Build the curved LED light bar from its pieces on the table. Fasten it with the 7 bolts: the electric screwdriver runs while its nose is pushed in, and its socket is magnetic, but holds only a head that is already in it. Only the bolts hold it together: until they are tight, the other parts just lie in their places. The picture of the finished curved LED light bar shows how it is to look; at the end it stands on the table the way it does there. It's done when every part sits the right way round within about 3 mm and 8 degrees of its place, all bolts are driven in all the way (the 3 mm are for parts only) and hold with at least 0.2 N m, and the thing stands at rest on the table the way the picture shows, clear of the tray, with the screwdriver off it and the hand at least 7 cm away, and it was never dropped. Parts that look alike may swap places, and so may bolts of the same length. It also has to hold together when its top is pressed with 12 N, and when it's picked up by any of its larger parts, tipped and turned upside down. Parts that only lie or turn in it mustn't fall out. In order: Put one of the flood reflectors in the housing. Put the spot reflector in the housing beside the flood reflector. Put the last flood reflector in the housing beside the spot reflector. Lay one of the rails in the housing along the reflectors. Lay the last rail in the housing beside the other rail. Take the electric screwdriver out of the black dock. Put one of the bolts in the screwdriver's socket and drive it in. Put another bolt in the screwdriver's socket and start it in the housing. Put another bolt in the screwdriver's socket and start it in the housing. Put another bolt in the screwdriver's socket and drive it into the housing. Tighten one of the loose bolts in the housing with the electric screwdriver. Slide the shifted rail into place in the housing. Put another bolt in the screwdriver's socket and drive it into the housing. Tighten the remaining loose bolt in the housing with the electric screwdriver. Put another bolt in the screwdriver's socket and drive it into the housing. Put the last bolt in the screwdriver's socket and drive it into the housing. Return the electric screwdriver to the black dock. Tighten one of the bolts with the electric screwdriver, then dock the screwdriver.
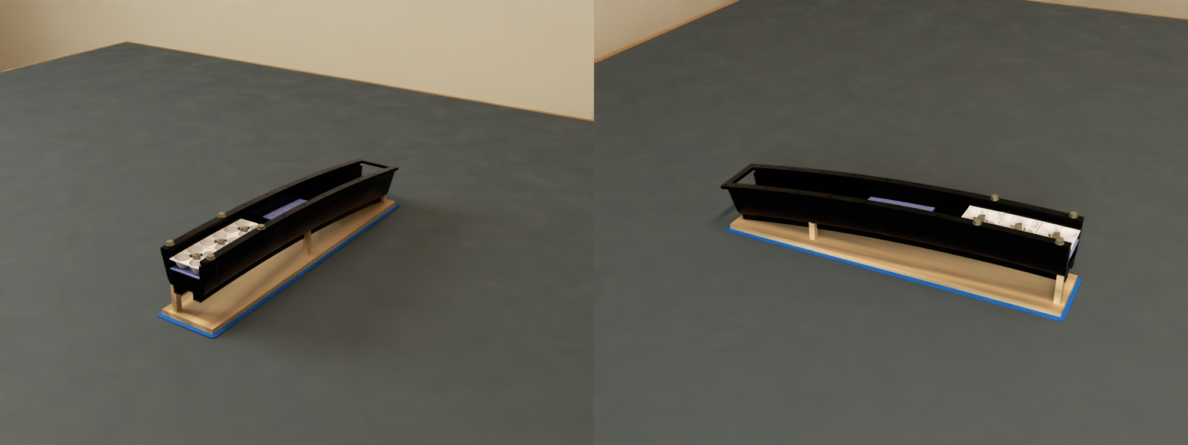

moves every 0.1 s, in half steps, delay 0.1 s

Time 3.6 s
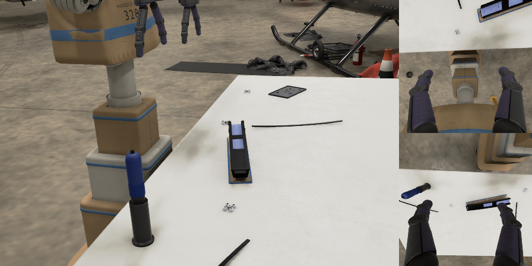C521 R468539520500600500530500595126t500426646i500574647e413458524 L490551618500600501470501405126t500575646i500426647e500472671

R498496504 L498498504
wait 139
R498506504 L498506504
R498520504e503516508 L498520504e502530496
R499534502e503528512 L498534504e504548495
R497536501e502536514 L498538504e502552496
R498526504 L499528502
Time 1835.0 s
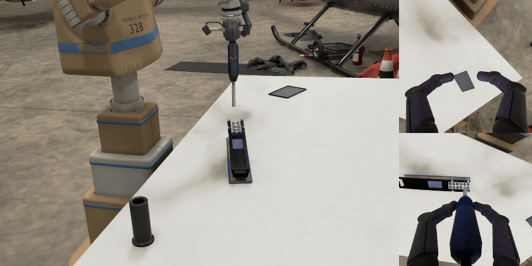C521 R520571582501600501504499600026t500478646i500521646e470491558 L535566687500600499457501590040t500528630i500472631e508482733

R447490428
R445490427
R444490429499500502500
R445488431e451484458
R448488430
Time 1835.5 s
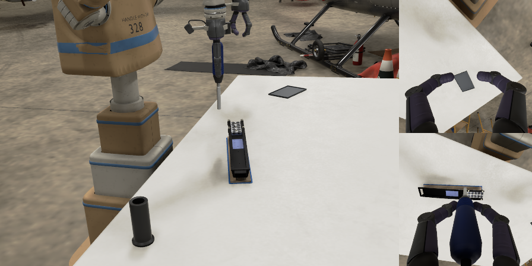C521 R507568564501600501504499600026t500478646i500521646e457486542 L535566687500600499456501590040t500528630i500472631e508482733

R448488430e448486463
R448490430
R449490433
R448492435
R450490440497500501500
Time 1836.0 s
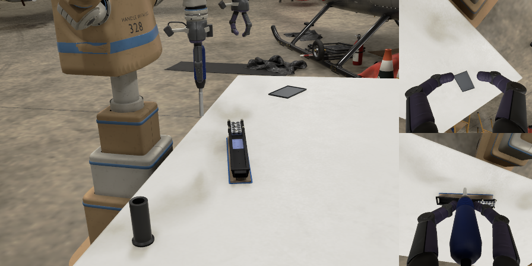C521 R494566546501600501504499600026t500478646i500521646e441483531 L535566687500600499456501590040t500528630i500472631e509482733

R458492452
R471492467
R484494482
hold
hold
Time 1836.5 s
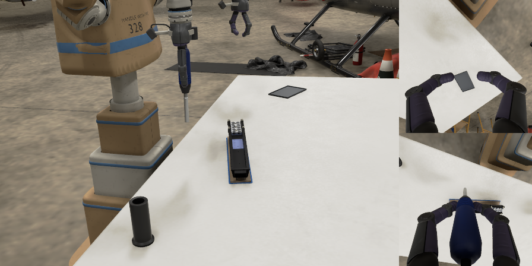C521 R485565534500600500504500600026t500478646i500521646e432485525 L535566686500600499456501590040t500528630i500472631e509482733

hold
hold
R497496503
hold
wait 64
B500498500
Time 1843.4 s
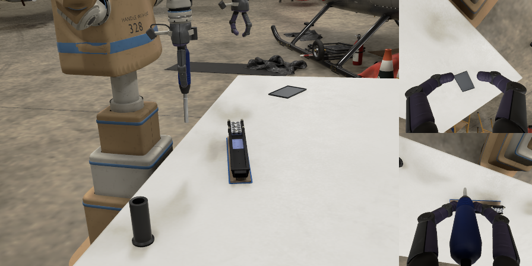C521 R485565534500600500504500600026t500478645i500521646e432485525 L535566686500600499456501590040t500528630i500472631e509482733

B500490500
B500479500
B500468500
B500458500
B500449500
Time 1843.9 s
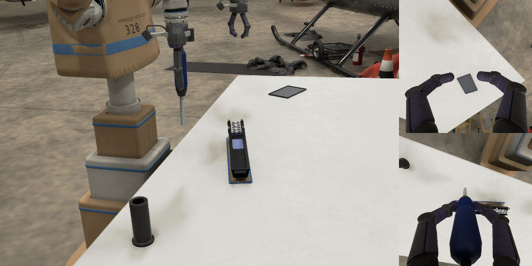C521 R482565523500600500504500600026t500478645i500521646e428485513 L531566675500600499457501590040t500528630i500472631e505482721

B500441500
B501435500
B501432500
B500429500
B500428500
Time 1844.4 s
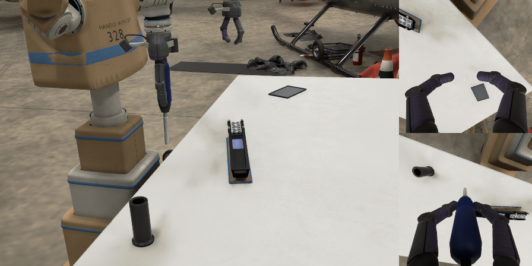C521 R474565495500600500504500600026t500478645i500521646e422485489 L523566647500600499456501590040t500528630i500472631e498482697

B500431500
B500436500
B500443500
B500449500
B500458500
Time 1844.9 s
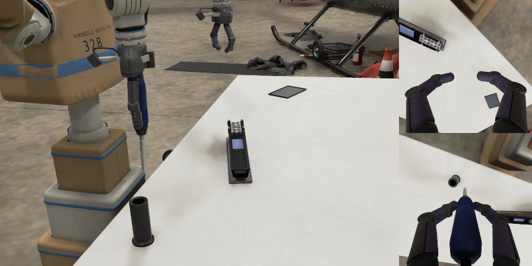C521 R464565462500600500504500600026t500478646i500521646e412485456 L514566615500600499456501590040t500528630i500472631e488482664

B500468500
B500479500
B500490500
hold
hold
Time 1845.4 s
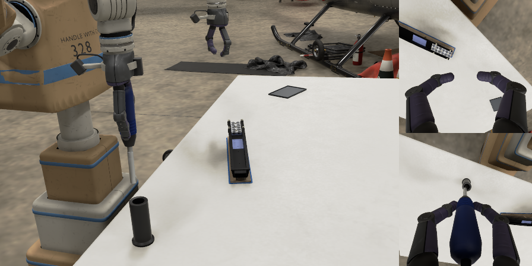C521 R460565451500600500504500600026t500478646i500521646e408485442 L510566603500600499456501590040t500528630i500472631e484482650

hold
hold
hold
hold
hold
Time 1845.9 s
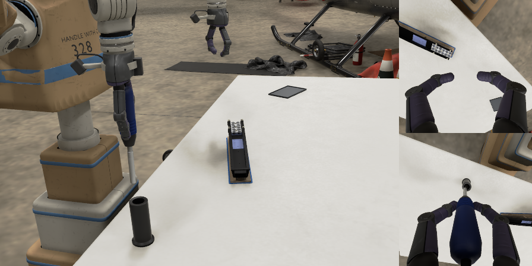C521 R460565451500600500504500600026t500478646i500521646e407485442 L510566603500600499456501590040t500528630i500472631e484482650

hold
hold
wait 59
R498502504
R500512504
R503530508
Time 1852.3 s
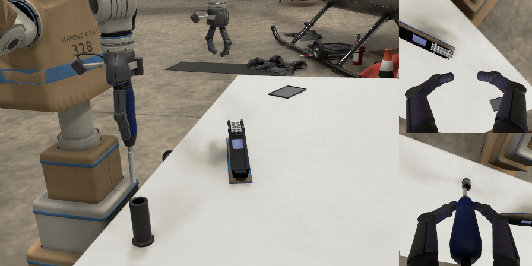C521 R461566451500600500504500600026t500478645i500521646e408485442 L510566603500600499456501590040t500528630i500472631e484482650

R502546510
R500560509
R500566504
R497568501
R495566502
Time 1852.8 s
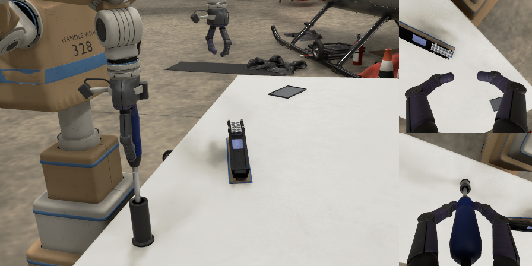C521 R462579452500600500504500600026t500478645i500521646e411492440 L510566603500600499456501590040t500528630i500472631e484482650

R495554502e513540491
R497544503
R497534503
R497532503e508532493
R497524501
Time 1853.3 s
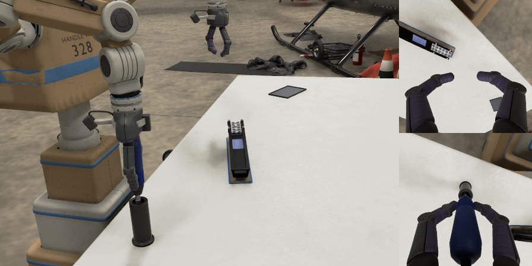C521 R461594452500600500504500600026t500478645i500521646e414501437 L510566603500600499456501590040t500528630i500472631e484482650

R497514501
R497504501
hold
hold
hold
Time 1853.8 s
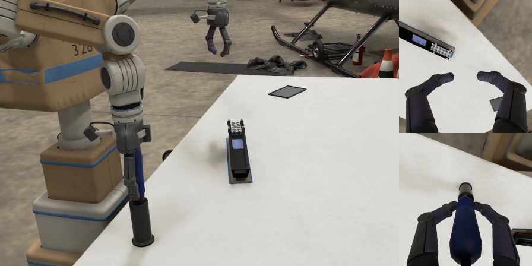C521 R461598452500600500504500600026t500478645i500521646e414505436 L510566603500600499456501590040t500528630i500472631e484482650

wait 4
R498496504
R498500504
R499504502
R499504502
R497502501
R497494501
hold
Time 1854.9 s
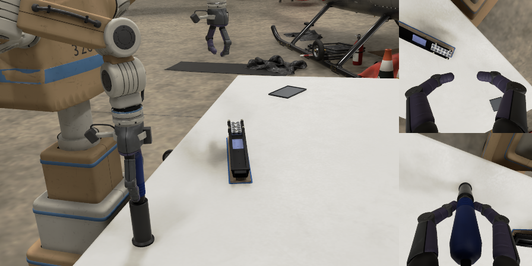C521 R461600452500600500504500600026t500478645i500521646e415505436 L510566603500600499456501590040t500528630i500472631e484482650

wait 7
Rt500512496i500481493
Rt500505499i500492498
Rt500499500i500501500
R497498501t500497500i500503500
Rt500495500i500504500
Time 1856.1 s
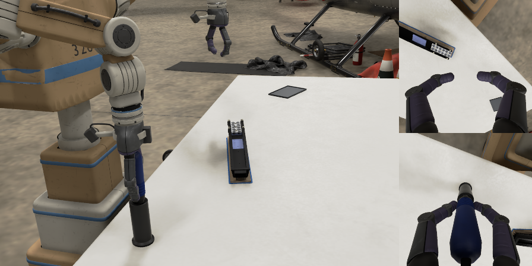C521 R461599452500600500504500600029t500477646i500522647e414505436 L510566603500600499456501590040t500528630i500472631e484482650

hold
R499496502t500498500
Ri500502500
Rt500496500i500505500
Rt500495500i500506500
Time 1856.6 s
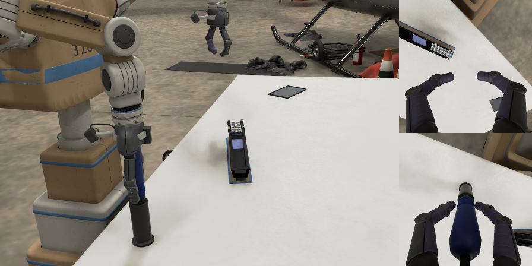C521 R461599452500600500504500600039t500472646i500527647e415505436 L510566603500600499456501590040t500528630i500472631e484482650

hold
hold
hold
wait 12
R497488501
R497476501
